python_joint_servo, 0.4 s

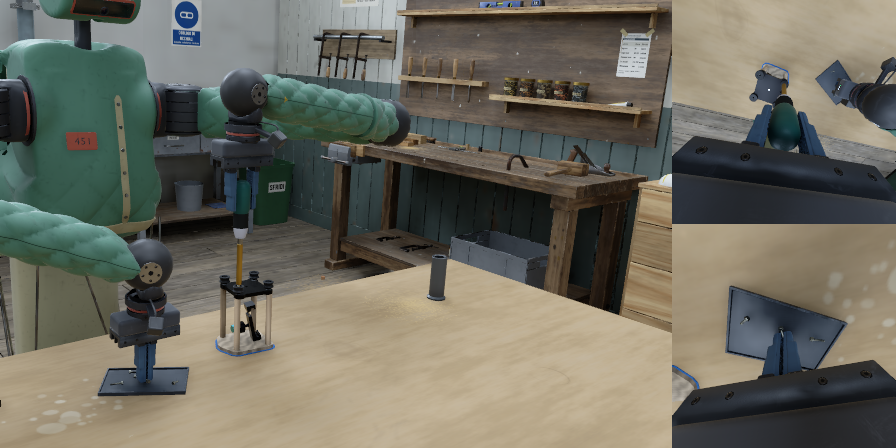R joints 88 40 -111 114 -97 71 76, 649 -120 780, -7 0 -100, -1 -100 0, 2. L joints 90 41 -80 121 95 -99 83, 629 87 1068, -1 0 -100, 3 -100 0, 34. Torso joints 645. Camera 1699 -584 1344, -74 63 -24, 64 77 5
right.servo_j([1.544, 0.700, -1.943, 1.993, -1.697, 1.239, 1.324])
right.gripper.move(0.002)
left.servo_j([1.577, 0.714, -1.396, 2.116, 1.667, -1.719, 1.445])
left.gripper.move(0.034)
torso.move(0.645)

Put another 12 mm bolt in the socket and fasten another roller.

right.servo_j([1.549, 0.743, -1.901, 2.022, -1.660, 1.197, 1.198])
right.gripper.move(0.000)
left.servo_j([1.578, 0.713, -1.395, 2.117, 1.668, -1.720, 1.445])
left.gripper.move(0.024)
